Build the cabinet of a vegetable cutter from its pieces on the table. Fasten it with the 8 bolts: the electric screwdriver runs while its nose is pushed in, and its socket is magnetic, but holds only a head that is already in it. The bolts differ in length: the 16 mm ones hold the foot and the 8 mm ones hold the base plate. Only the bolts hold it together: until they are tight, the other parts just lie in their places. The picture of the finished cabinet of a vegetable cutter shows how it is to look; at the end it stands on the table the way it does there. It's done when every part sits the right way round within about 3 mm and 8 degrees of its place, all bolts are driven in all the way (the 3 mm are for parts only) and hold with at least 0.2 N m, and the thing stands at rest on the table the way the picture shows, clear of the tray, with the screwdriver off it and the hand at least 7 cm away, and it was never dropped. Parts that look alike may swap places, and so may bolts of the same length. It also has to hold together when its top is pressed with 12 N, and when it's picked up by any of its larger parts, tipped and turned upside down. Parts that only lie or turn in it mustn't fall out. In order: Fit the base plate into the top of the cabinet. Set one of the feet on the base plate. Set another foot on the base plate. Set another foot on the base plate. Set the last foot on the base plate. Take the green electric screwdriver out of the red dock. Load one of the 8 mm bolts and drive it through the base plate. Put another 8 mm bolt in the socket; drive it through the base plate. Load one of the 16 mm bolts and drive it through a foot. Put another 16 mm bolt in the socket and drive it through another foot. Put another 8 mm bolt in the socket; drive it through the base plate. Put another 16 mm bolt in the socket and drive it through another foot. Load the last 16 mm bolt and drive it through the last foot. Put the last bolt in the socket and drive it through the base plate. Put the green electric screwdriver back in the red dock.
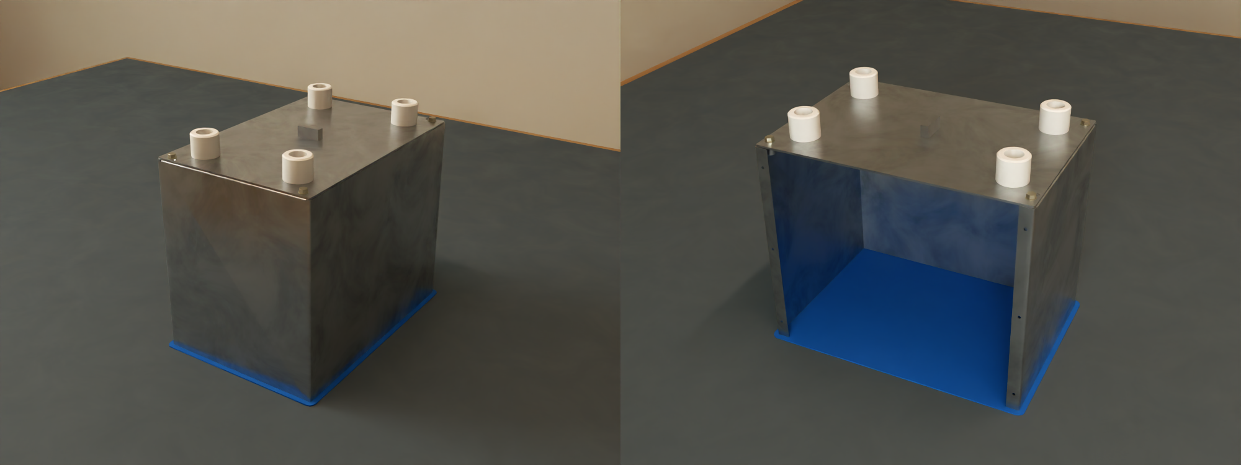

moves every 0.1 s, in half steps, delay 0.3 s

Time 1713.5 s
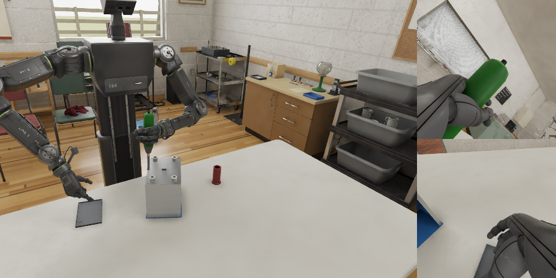C526 R398668467550573546535531412048t513498604i512580605m505536562r492534555l482533550e318574480 L446602468424483437435524572000t513455602i517437605m504463604r490450602l476450591e495622579

R480540503488524541500 Lm501511494
R483538503486524543500
R486536503488526544500 L501498501501500499500m501510495
R492534503489526543500 Lm501509495
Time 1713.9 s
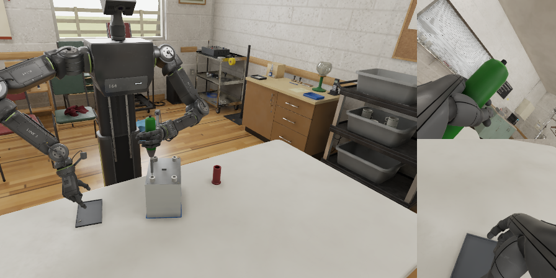C526 R393676466535588533512531406048t513498603i512580605m505536562r492534555l482533550e322576478 L448606466422489438438524574000t513455602i517437605m504464603r490450602l476450591e497620578

R494530503489524540500
R499526501489520534500 Lm501510494
R500522503490516527500 Lm501511494
R501516504494510517500
